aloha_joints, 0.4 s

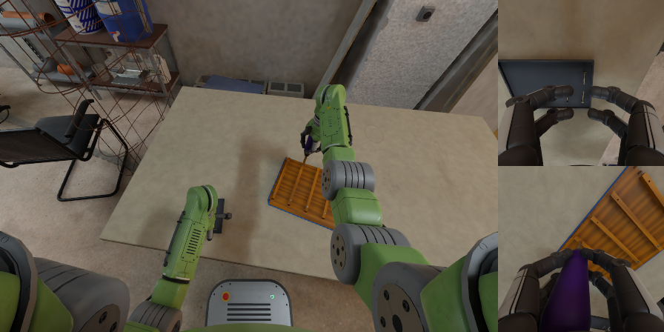R joints 6 34 32 30 140 119 -65, 647 -255 914, -1 2 -100, -95 -31 1, 9, tips 19 -19 145, 18 6 145, -18 7 145, -18 -20 145. L joints -13 -28 34 92 132 123 147, 360 161 789, 1 10 -99, -100 3 0, 20, tips 19 18 130, 18 -18 131, -18 -18 131, -18 18 131. Torso joints 756. Base. Head 0 56. Camera 105 0 1591, 56 0 -83, 0 -100 0
[-0.218, -0.489, 0.599, 1.606, 2.298, 2.146, 2.567, 0.16, 0.019, 0.018, 0.130, 0.018, -0.018, 0.131, -0.018, -0.018, 0.131, -0.018, 0.018, 0.131, 0.109, 0.599, 0.559, 0.521, 2.451, 2.078, -1.134, 0.07, 0.019, -0.019, 0.145, 0.018, 0.006, 0.145, -0.018, 0.007, 0.145, -0.018, -0.020, 0.145, 0.756, 0.000, 0.000, 0.000, 0.000, 0.977]

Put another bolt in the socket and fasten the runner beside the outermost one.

[-0.218, -0.486, 0.599, 1.603, 2.297, 2.147, 2.566, 0.16, 0.019, 0.018, 0.131, 0.018, -0.017, 0.131, -0.018, -0.018, 0.131, -0.018, 0.017, 0.131, 0.109, 0.607, 0.539, 0.520, 2.463, 2.057, -1.123, 0.00, 0.017, -0.002, 0.138, 0.025, -0.019, 0.130, -0.011, -0.016, 0.131, -0.011, 0.006, 0.132, 0.756, 0.000, 0.000, 0.000, 0.000, 0.978]
